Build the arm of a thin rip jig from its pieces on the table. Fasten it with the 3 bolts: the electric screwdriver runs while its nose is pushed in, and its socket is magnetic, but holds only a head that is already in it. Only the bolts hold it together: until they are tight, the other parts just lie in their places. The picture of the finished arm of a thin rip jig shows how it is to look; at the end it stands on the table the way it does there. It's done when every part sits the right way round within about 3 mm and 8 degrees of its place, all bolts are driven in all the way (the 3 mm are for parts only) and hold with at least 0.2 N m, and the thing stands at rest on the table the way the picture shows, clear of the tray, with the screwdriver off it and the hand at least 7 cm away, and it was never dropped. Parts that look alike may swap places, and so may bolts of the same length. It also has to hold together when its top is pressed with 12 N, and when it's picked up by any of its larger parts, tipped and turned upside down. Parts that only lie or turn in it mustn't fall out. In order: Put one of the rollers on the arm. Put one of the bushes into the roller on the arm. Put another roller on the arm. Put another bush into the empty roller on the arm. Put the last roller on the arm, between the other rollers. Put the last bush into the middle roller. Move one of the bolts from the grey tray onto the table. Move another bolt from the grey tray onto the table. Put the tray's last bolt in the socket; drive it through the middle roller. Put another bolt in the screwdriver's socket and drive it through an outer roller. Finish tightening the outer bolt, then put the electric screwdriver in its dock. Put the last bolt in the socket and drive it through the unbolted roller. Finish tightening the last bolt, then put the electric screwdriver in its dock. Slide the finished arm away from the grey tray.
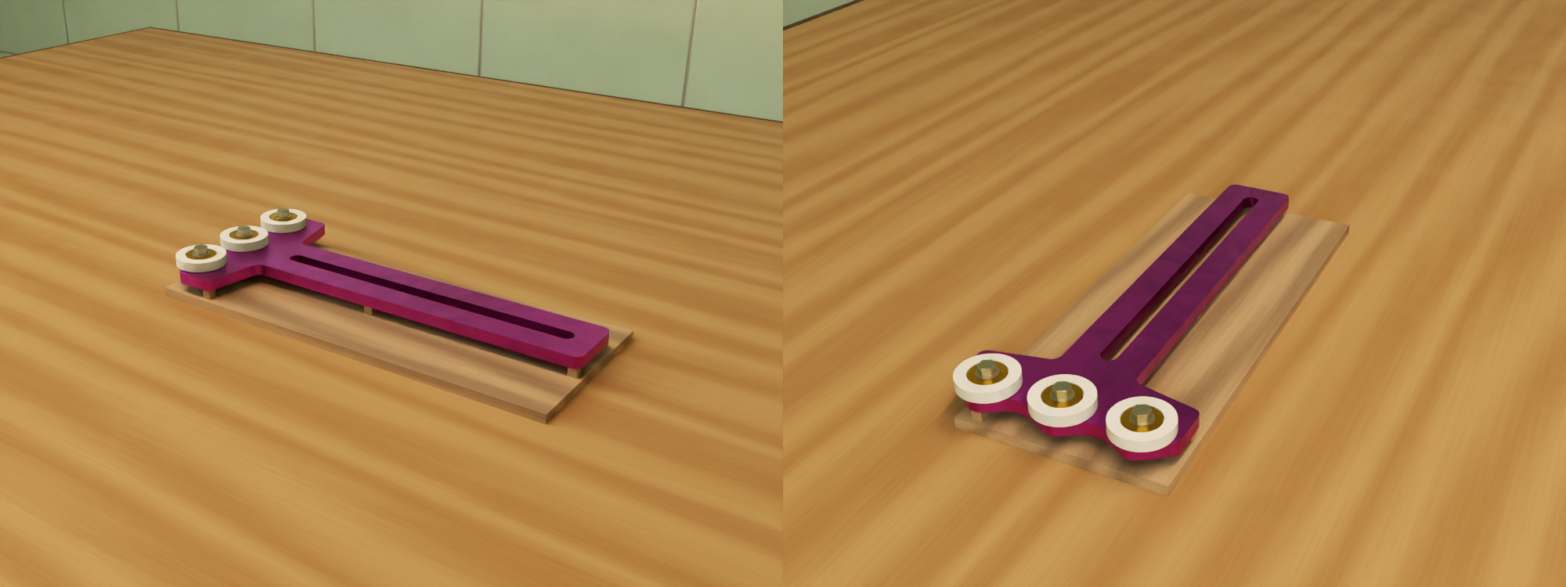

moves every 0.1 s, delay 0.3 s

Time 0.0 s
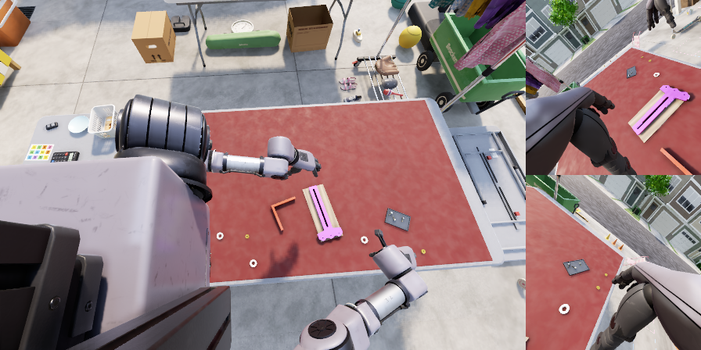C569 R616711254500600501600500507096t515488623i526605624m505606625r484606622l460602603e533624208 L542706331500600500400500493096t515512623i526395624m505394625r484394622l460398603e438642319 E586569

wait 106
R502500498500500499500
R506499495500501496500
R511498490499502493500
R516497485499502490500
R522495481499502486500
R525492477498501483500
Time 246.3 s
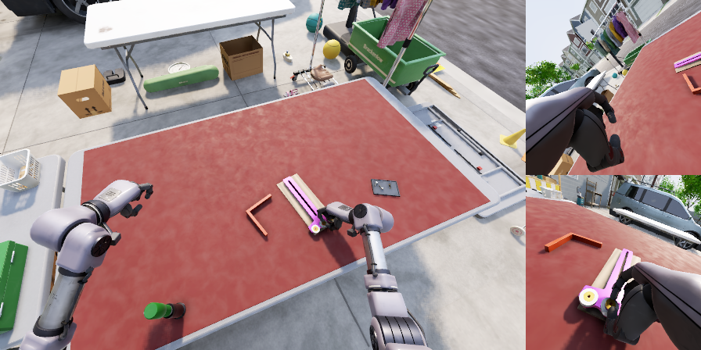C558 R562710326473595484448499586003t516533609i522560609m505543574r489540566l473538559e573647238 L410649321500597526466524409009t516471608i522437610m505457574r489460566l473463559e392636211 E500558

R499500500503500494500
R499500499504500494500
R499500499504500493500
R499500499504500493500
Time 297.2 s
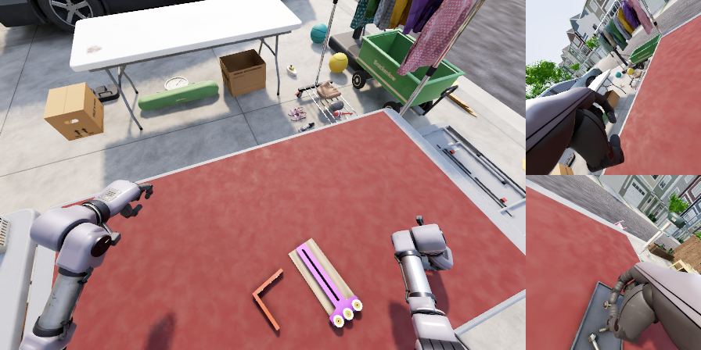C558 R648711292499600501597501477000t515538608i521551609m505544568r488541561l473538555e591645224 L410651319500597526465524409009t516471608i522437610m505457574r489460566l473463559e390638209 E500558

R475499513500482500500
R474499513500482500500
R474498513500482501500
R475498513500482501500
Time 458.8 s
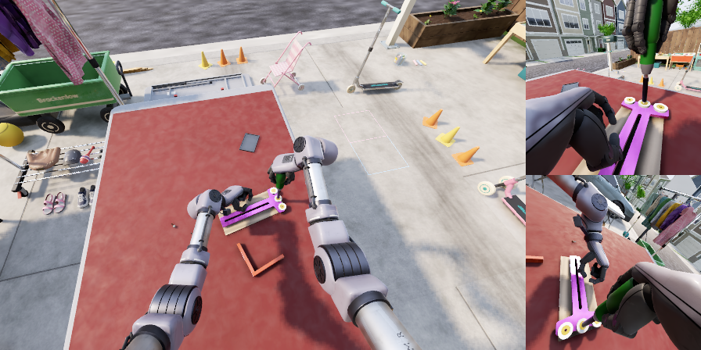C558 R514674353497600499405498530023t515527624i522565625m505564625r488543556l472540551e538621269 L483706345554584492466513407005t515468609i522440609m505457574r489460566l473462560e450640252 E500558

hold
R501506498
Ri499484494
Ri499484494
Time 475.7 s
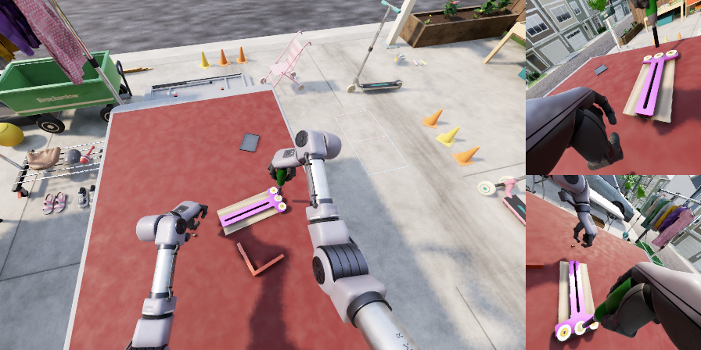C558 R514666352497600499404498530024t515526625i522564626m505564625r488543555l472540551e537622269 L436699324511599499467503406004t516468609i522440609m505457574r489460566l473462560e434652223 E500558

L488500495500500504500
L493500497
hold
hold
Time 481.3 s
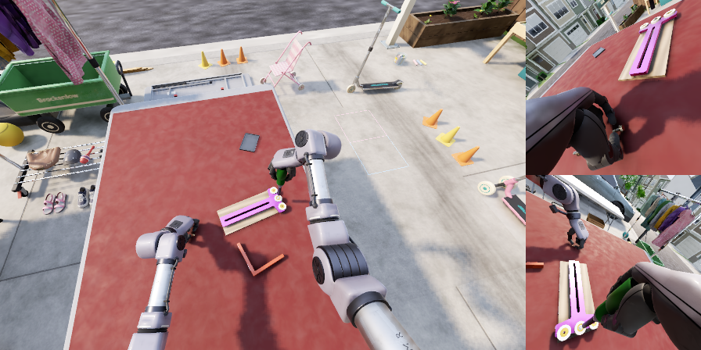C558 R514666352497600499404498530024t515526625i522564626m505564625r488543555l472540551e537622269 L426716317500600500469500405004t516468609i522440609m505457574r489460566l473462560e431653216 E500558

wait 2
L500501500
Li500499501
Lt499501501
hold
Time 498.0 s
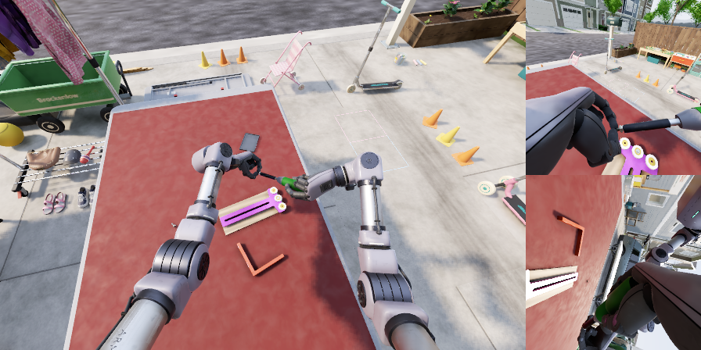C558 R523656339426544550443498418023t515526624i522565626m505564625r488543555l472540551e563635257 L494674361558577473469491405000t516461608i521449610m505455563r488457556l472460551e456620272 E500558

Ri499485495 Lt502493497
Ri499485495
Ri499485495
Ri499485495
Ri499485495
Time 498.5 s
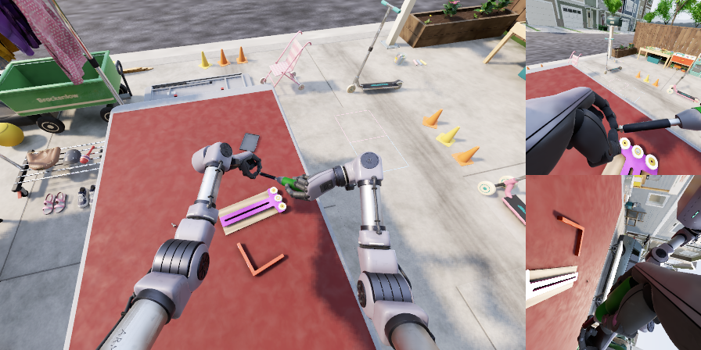C558 R523656339426544550443498418023t515526624i522565626m505564625r488543555l472540551e563635257 L494674361558577473469491405000t516461608i521449610m505455563r488457556l472460551e456620272 E500558

Ri499485495
Ri499485495
Ri499485495
Ri499485495
R500499500i499485495
R499498500501500500500i499485495
R499498501i499485495
R498498501i499485495
R498497501i499485495
R498496500499501499500i499485495
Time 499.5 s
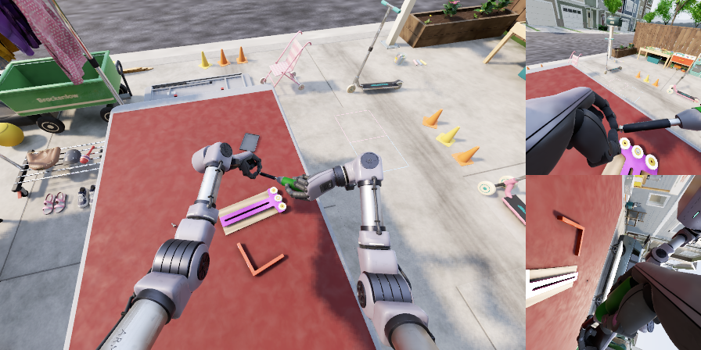C558 R522656339426544551443499418023t515526624i522565626m505564625r488543555l472540551e563635257 L494673361558577473469491405000t516461608i521449610m505455563r488457556l472460551e456620272 E500558

R496494500496504499500i499484495
R493492499492508499500i499484495
R491490499489511498500i499485495
R489489499488512498500
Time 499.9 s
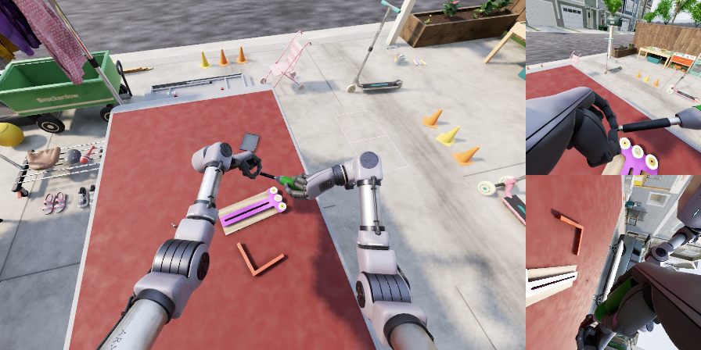C558 R521655339427545551442498419023t515526624i522565626m505564625r488543555l472540551e563635257 L494674361558577473469491405000t515461608i521449610m505455563r488457556l472460551e456620272 E500558

R490490499488511500500i499485495
R493492499487511502500i499485495
R497495499488511505500i499485495
R500497500489511509500t502528491i500485495
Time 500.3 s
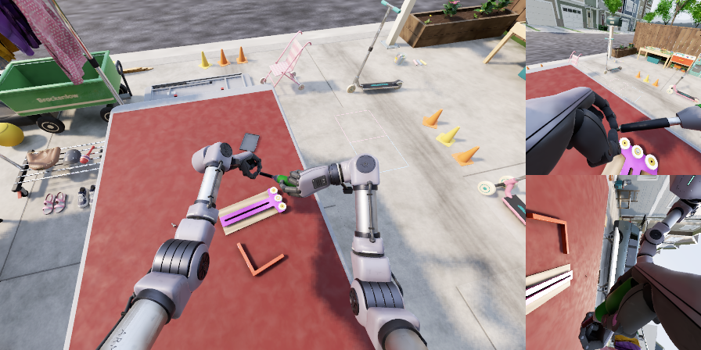C558 R518651339437555554429487430023t515526624i522565626m505564625r488543555l472540551e559638254 L494673361558577473469491405000t515461608i521449610m505455563r488457556l472460551e456620272 E500558

R501498500489511510500i500485495 Lt502496498i499507494
R501499500490510510500i500485495 Lt502498499i500505496m500501502r500501501l500500502
R501499501490510511500t502527491i500485495m499487495 L499500501m500501503r500501503l500501503
R502499501490510511500i500486495 Lt502497499m500501504
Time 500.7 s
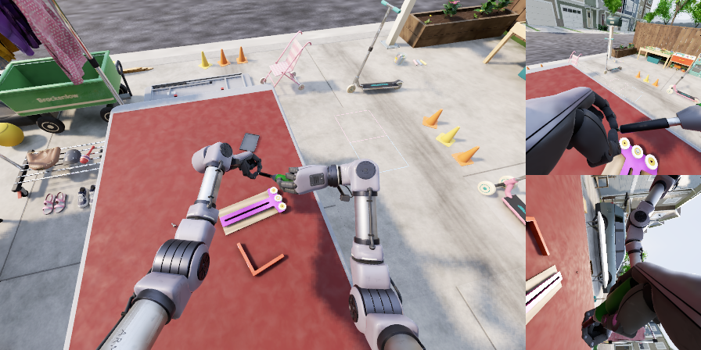C558 R516650339440560553421468447023t515526624i522565626m505564625r488543555l472540551e559640251 L494673361558577473469491405000t515462608i521449610m505455563r488457556l472460551e456620272 E500558

R502499500489511511500t502526492i500486496m499488495 Lt501496499
R501500500489511510500i500486496m499488495 Lt501495498i500506495m500500501
R501500500489511510500i500487496m499488495 Lt501494498m500500499
R501500500489511510500t503525492i500487496 Lt501496499i500506496r500500499
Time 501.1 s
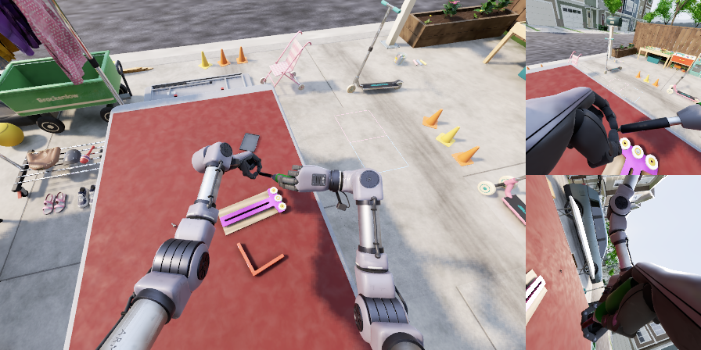C558 R516649339438559553422448466024t515526625i522564625m505564625r488543555l472540551e562643246 L494673361558577473469491405000t516462608i521449609m505456567r488458559l473461553e456620272 E500558

R501499500490510510500i500487496m499489495 Li500505496r500500501
R500499501490511510500t503524493i500488496 Lm500500501
R501500501489511510500i500487496m499489495 Lt501495498i500506495r500500501
R501499500489511511500t502525492i500487496m499489495 Li499507495m500500499r500500499
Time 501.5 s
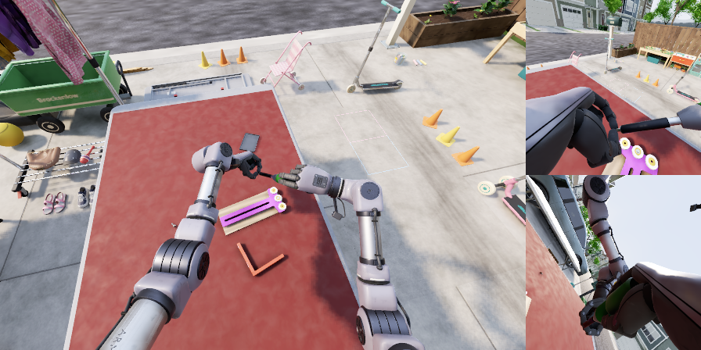C558 R517650339438558553427432489024t515525625i522564626m505564625r488543555l472540551e563646240 L494674361558577473469491405000t516462608i521449609m505456566r488458559l473461554e456620272 E500558

R501499500490510510500t502526492i500487496 Lt501496499i500506496m500500499
R500500500491509508500i500487496 Lt501497499i500505496
R500500501494506506500t503527491i500487495m499488495 Lm500500501r500500501
R500500501496504504500i500487495 Lt501496499i499506496r500500501
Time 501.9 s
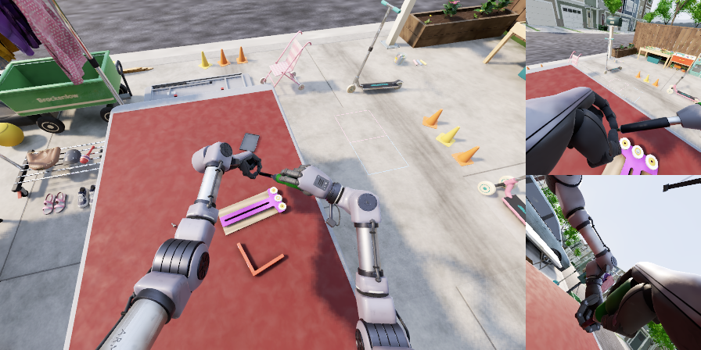C558 R517650339437557553439421512024t515525625i522564626m505563625r488543555l472540551e562649234 L494673361558577473469491405000t516462608i521449609m505456566r488458559l473461554e456620272 E500558

Lt501495498i499507495
R500499499500501500500t503529490i500486495 Lt501494498m500500499r500500499
Rt503530489i499485495m499487494 Li499508494r500500498l500500499
Rt503531489i499485495 Lt501493497m500500498l500499499
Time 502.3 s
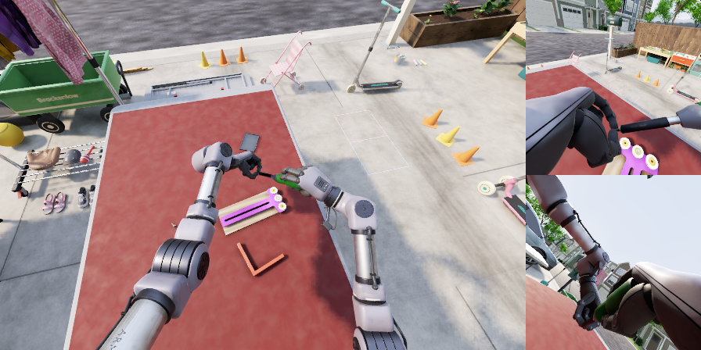C558 R517650340437556553448418524024t515525625i522564625m505563625r488543555l472540551e560650230 L494674361558577473469491405000t516462608i521449610m505456567r488458560l473461554e456620272 E500558

Ri499485495 Lt502493497i500509493r500499498l500499498
Rt504530489i499485495 Lt502492497i499510493m500499498
Rt504530490i499485495 Lm500499498
Rt504529490i499485495 Lr500500499
Ri500486495
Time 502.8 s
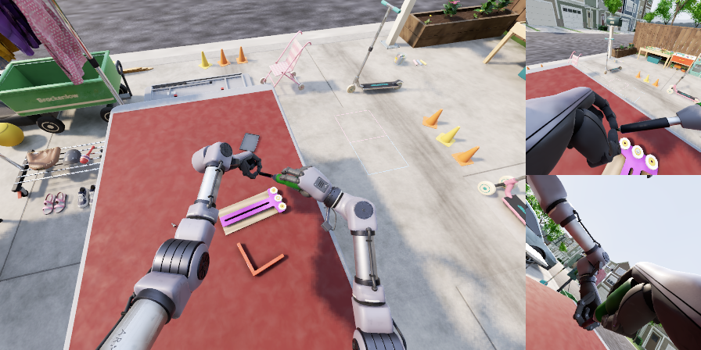C558 R517650339437556554448418524023t515525625i522564625m505563625r488543555l472540551e560650230 L494673361558577473469491405000t515462608i521449609m505456565r488458558l472460552e456620272 E500558

Rt503528491i500486496
Ri500486496m499488495 Lt502495498i500508494
Ri500486496 Lt501498499i499505496m500501501r500500501
Rt503527491i500486496 Lm500501503r500501503l500501502
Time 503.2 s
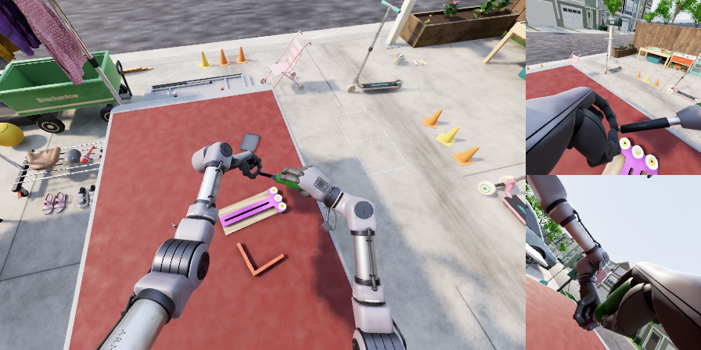C558 R517650339437556554448418524024t515525625i522564626m505563625r488543555l472540551e560650230 L494674361558577473469491405000t515462608i521449610m505455563r488458556l472460551e456620272 E500558

Ri500487495m499488495 Lt501497499m500501504
Rt503526492i500487496 Li500506496
Ri500487496m499489495 Lt502495498i500506495m500500501
Ri500487496m499489495 Li500507495m500500499
Ri500487496 Lt502494498i500508494r500500499
Ri500487496 Lt502493498m500500498r500499499l500499499
Ri500487496 Lt502493497m500499498r500499498
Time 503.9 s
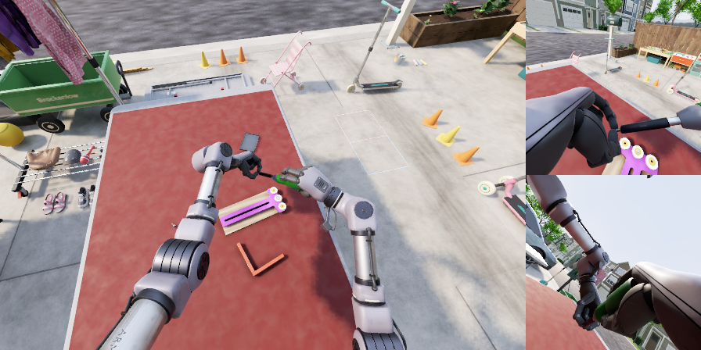C558 R517650339437556554448418524024t515525625i522564625m505563625r488543555l472540551e560650230 L494674361558577473469491405000t515462608i521449609m505456566r488459559l473461553e456620272 E500558

Ri500487496 Lt502492497i499509493m500499498l500499498
Ri500487496
Rm499489495 Lm500500499r500500499
Rm499489495 Lm500500499
Rm499489495
Rm499489495 Lr500499499
Rm499489495
Rt503527491m499489495
Rm499489495
hold
Ri500486496m499488495
Rt503528491i500486496m499488495
Ri500486495m499488495
Rt503527491i500486495m499488495
Ri500487495m499489495
Ri500487496
Ri500487496m499488495
Rt503529490i500486495
Ri500486495
Ri500486495
Ri500486496
Ri500486496
Ri500486495
Ri500486495
Rt503528491i500486496m499488495 Lt501494498
Ri500486496m499488495 Lt501498500i500505496m500500501r500501501
Ri500486496m499488495 Lm500501503r500502503l500501502
Ri500486495m499488495 Lm500501504r500502504
Rt502527491i500487495m499489495 Lt501497499l500501503
Rt502526492i500487496 L500500500t501498499i500503497m500500501r500500501l500500501
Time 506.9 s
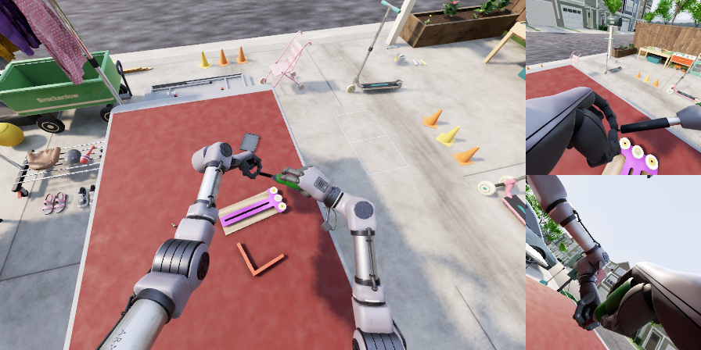C558 R517650339437556554448418524024t515525625i522564626m505563625r488543555l472540551e560650230 L494674361558577473469491405000t515462608i521449610m505455563r488457556l472460551e456620272 E500558

Rt503527491i500487496m499489495 Lt500499500i500501500m500500499r500499498l500500499
Rt503528491i500486496m499488495 Lt500501500i500499500m500500498
Ri500486496m499488495
Rt503527491i500487496m499488495 Lt500502500i500499500
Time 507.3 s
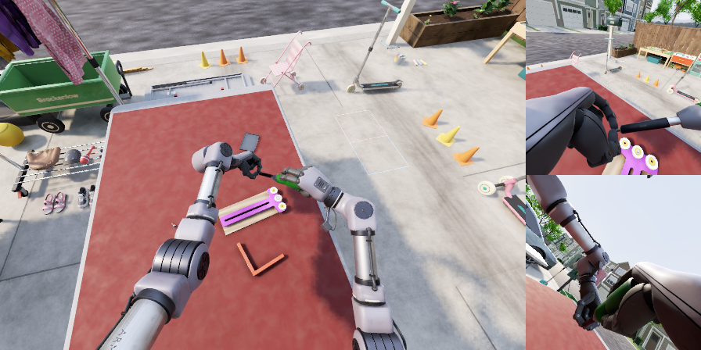C558 R517650339437556554448418524024t515525625i522564625m505563625r488543555l472540551e560650230 L494673361558577473469491405000t515462608i521449610m505456567r488459559l473461554e456620272 E500558

Ri500487495m499489495 Li500498500
Rt503526492i500487496 Lt500504500i500496500
Ri500487496 Lt500507500i501491500m500500504r500501504l500501503
Rt503527491i500487496 Lt500510500i501489500m500500506r500502506l500501505
Ri500487496 Lt500507500i501491500m500500506r500502506l500501505
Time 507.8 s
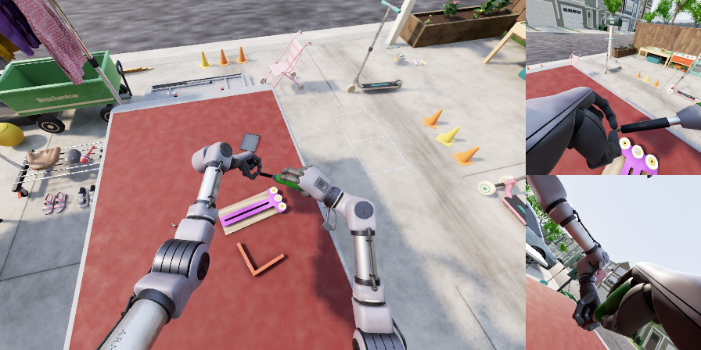C558 R517650339437556554448418524024t515525625i522564625m505563625r488543555l472540551e560650230 L494674361558577473469491405000t515464608i521447610m505456565r488458557l473461553e456620272 E500558

Rm499489495 Lt500503500m500500505r500501505l500500504
Ri500487495 Ll500500502
Rm499488495 Lm500500502
Ri500487496m499488495
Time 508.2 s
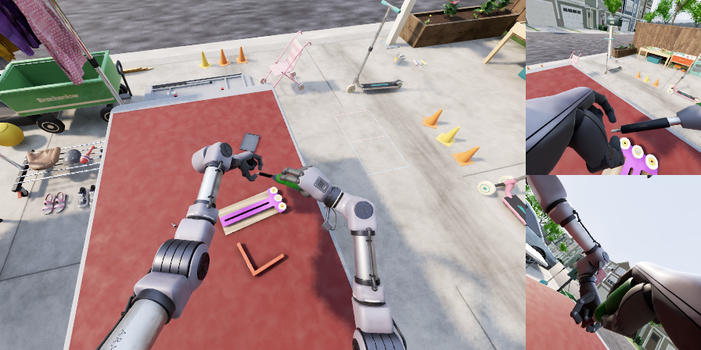C558 R517650339437556554448418524024t515525625i522564626m505563625r488543555l472540551e560650230 L494674361558577473469491405012t515473608i523435610m505456571r489460563l473462558e456620272 E500558

Rt503530490i500486496
Rt503530489i500485495m499487494
Ri500485495
Rt503529490i500486495m499488495
Ri500486495
Ri500486496m499488495
Rt503528491i500486496m499488495
Ri500486496m499488495
R501498500t503527491i500486496m499488495 L499499501
R502498499i500487495m499489495 L498497502
R503497498t503526492i500487496 L495494502
R504495497i500488496m499489496 L493492502
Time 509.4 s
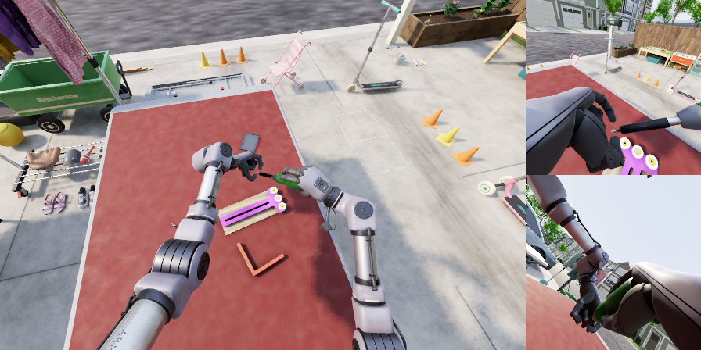C558 R517650339437556554448418524024t515525625i522564626m505563625r488543555l472540551e560650230 L494674361558577473469491405012t515473608i523434610m505456574r489460566l473462559e456620272 E500558

R505495496499499499500i500487496 L492495500501501500500
R506496496498499498500i500487496 L491498498502501501500
R505497497498498496500i500487496m499489495 L491505494503501501500
R505499497497496494500t502526492i500488496m499489495 L490513490505502501500t500499500i500502500
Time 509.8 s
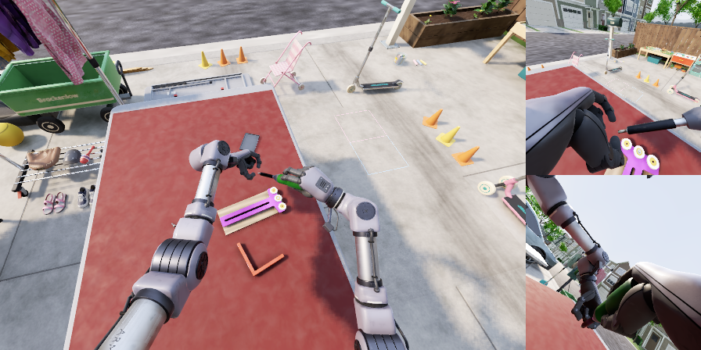C558 R518649338437556554447418524024t515525625i522564625m505563625r488543555l472540551e561650229 L492671362558577473469491405012t515473608i523434610m505456574r489460566l473462559e455620272 E500558

R505501499495495492500i500488496m499490495 L491522486507503502500t500495500i499505500
R504504502494495489500i500488496m499490496 L493530482508503502500
R503506504494494488500i500488496 L495536478508503502500
R502507504493493487500t502527491i500487496m499489495 L494536478508503502500t501500500i500502499
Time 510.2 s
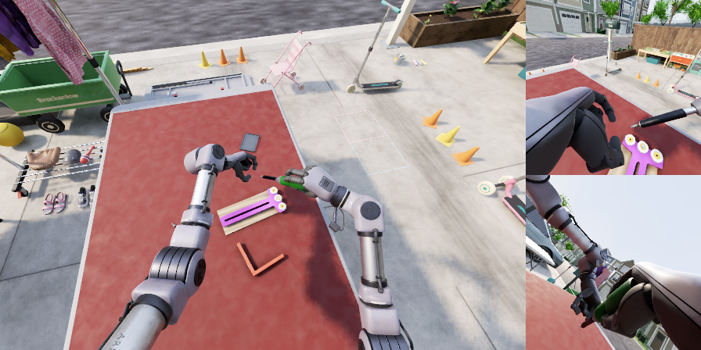C558 R520648337439562549442422525024t516525625i522564625m505563625r488543555l472540551e563650230 L488673359556579476467495406012t515473608i523435610m505456574r489460566l473462559e453625268 E500558

R502508504492492486500i500487496m499489495 L495536479508503502500t501496498i500506497m500500498r500500498l500500499
R501508504493492487500i500487496m499489495 L496533483507503502500t501491495i499511494m500500497r500500497l500500497
R501508504493493487500t503528491i500487496 L496529487505502501500t499500500i500498501m500500501r500500501l500500501
R501508504492493486500i500487496m499488495 L497525490503501501500t499503502
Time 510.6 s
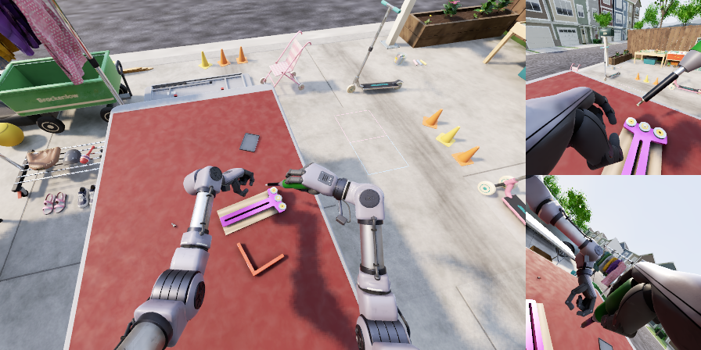C558 R522652337447576537427437526024t515525625i522564625m505563625r488543555l472540551e562647237 L485688351552584484463505407005t515468608i522439610m505456574r489460566l473462559e452635258 E500558

R501508505492493486500i500487496m499488495 L498519493502501501500
R502508505493493487500t503527491i500487496m499488495 L499513497
R501508503494493488500i500487496 L500508499501500500500
R500509503495494489500i500487496 L500504500
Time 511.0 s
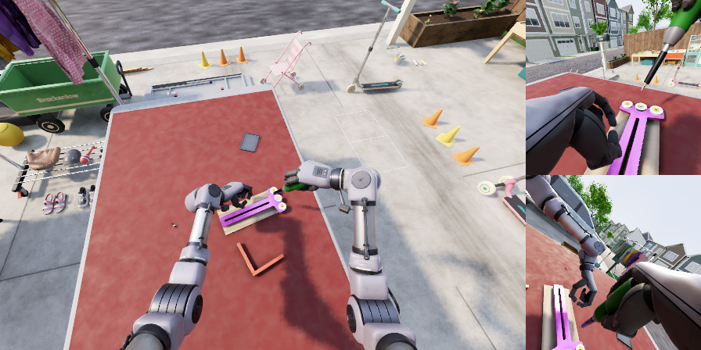C558 R523656338460589522413456523024t515525625i522564625m505563625r488543555l472540551e557642247 L483701344550586489459512409001t515466607i522442609m505457574r489460565l473462559e450640252 E500558

R500510502496496491500i500487496 L500503499
R501510502496497494500i500487496
R501509502498498496500i500487496
R500508501499499498500i500487496m499488495
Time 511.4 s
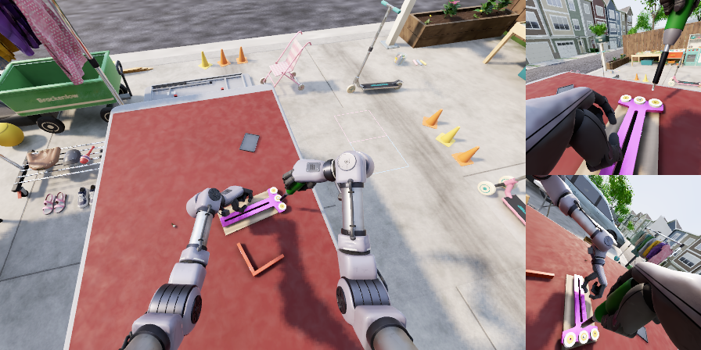C558 R524661339475596510405474517024t515525625i522564625m505563625r488543555l472540551e551637256 L483706343550586490459513410005t515468608i522439610m505456574r489460566l473462560e450640252 E500558

R500506500i500487496m499488495
R500503500i500487496m499488495
Ri500487496m499488495
Ri500487496m499488495
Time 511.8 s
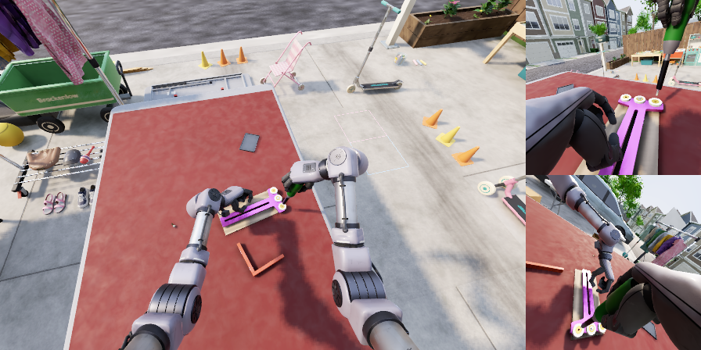C558 R524666340481598505403481514024t515525625i522564625m505564625r488543555l472540551e549635258 L483706343550586490459513410005t515468608i522439610m505456574r489460566l473462560e449640252 E500558

Ri500487496m499488495
Ri500487496m499488495
Ri500487496m499488495
Ri500487496m499488495
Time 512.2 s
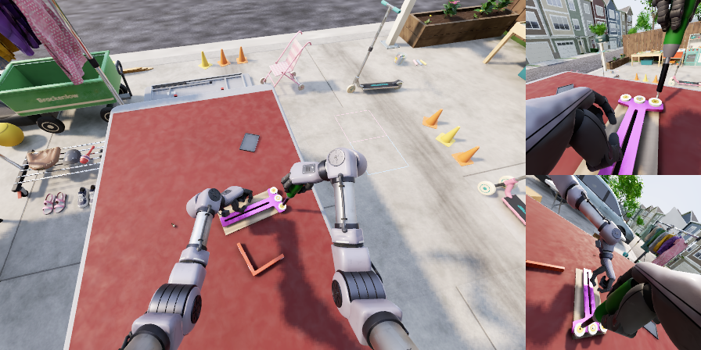C558 R524667340482598505403481514024t515525625i522564625m505564625r488543555l472540551e549635258 L483706343550586490459513410005t515468608i522439610m505456574r489460566l473462560e449640252 E500558

Ri500487496m499488495
Ri500487496m499488495
Ri500487496m499488495
Ri500487496m499488495
Ri500487496m499488495
Ri500487496m499488495
Ri500487496m499488495
Ri500487496m499488495
Ri500487496m499488495
Ri500487496m499488495
Ri500487496m499488495
Ri500487496m499488495
Ri500487496m499488495
Ri500487496m499488495
Ri500487496m499488495
Rt504527491i500487496m499488495
Ri500487496m499488495
Ri500487496m499488495
Rt502527491i500487496m499488495
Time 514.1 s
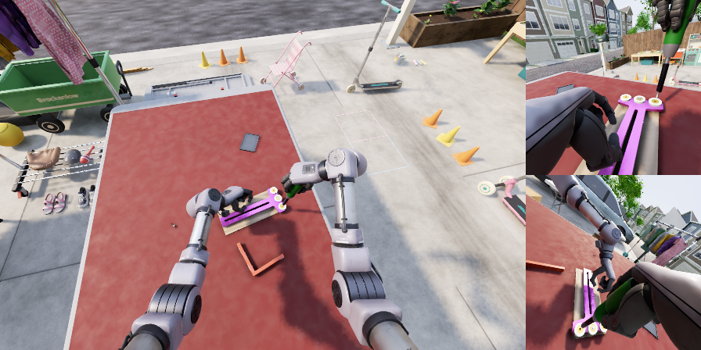C558 R524667340482598505403481515024t515525625i522564625m505564625r488543555l472540551e549635258 L483706343550586490459513410005t515468608i522439610m505456574r489460566l473462560e449640252 E500558

Ri500487496
R500500501i500487496
R500501500i500487496m499488495
R500502500501500500500i500487496m499488495
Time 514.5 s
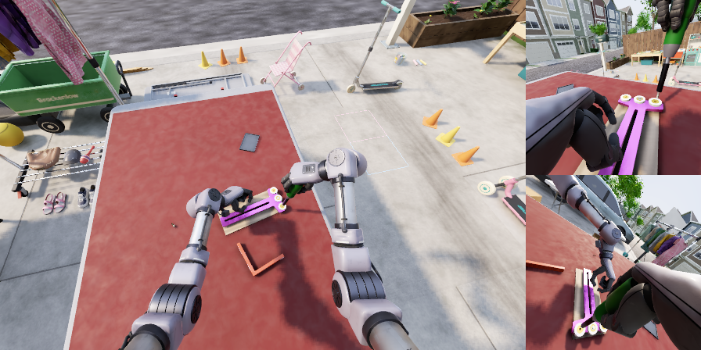C558 R524667340482598505403481515024t516525625i522565626m505563625r488543555l472540551e549635258 L483706343550586490459513410005t515468608i522439610m505456574r489460566l473462560e449640252 E500558

R500503500502500500500i500487496m499488495
R500504499502500500500i500487496m499488495
R500504499502500500500i500487496m499488495
R500503500i500487496m499488495
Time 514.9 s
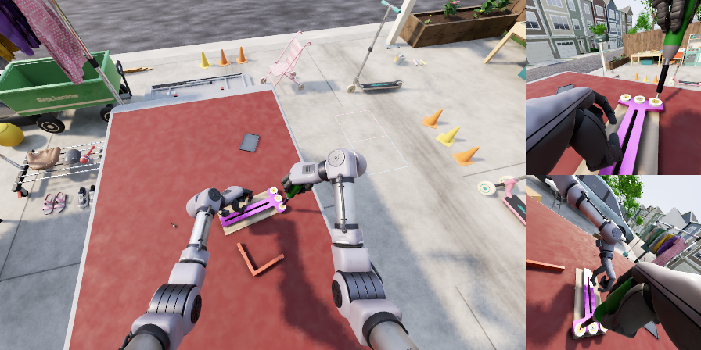C558 R524668340481598506403481514024t515526625i522565626m505564625r488543555l472540551e549635258 L483706343550586490459513410005t515468608i522439610m505456574r489460566l473462560e449640252 E500558

R500501501i500487496m499488495
R500500501i500487496m499488495
R500501500i500487496m499488495
Ri500487496m499488495
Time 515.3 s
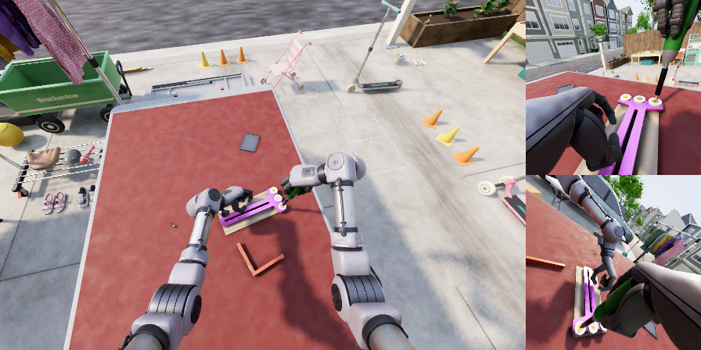C558 R524670339481598508403480514024t515526625i522565626m505564625r488543555l472540551e549636256 L483706343550586490459513410005t515468608i522439610m505456574r489460566l473462560e449640252 E500558

R500500500i500487496m499488495
R500499500i500487496m499488495
Ri500487496m499488495
Ri500487496m499488495
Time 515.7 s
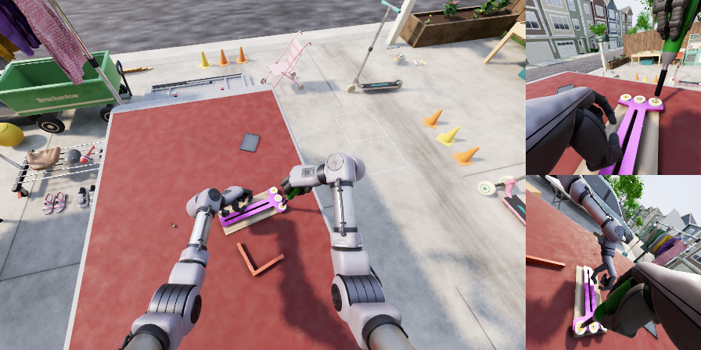C558 R524670339481598508403480514024t515526625i522565626m505564625r488543555l472540551e549636256 L483706343550586490459513410005t515468608i522439610m505456574r489460566l473462560e449640252 E500558

Ri500487496m499488495
Ri500487496m499488495
Ri500487496m499488495
Ri500487496m499488495
Ri500487496m499488495
R501499500i500487496m499488495
Ri500487496m499488495
R502499500i500487496m499488495
Ri500487496m499488495
R501499500i500487496m499488495
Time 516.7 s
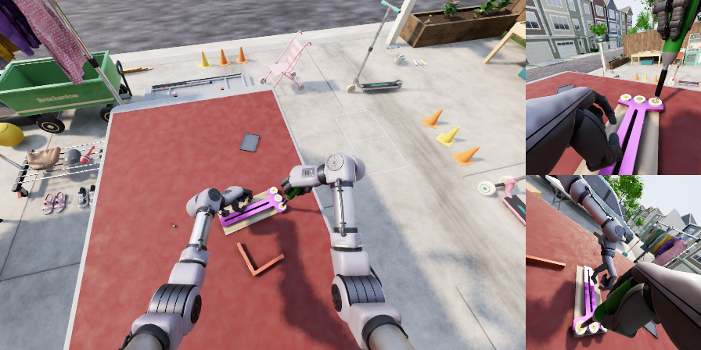C558 R524671339482598508403480514024t515525625i522565626m505564625r488543555l472540551e549636256 L483706343550586490459513410005t515468608i522439610m505456574r489460566l473462560e449640252 E500558

R500500499t502526492i500487496m499488495
Ri500487496m499488495
Ri500487496m499488495
R500499501i500487496m499488495
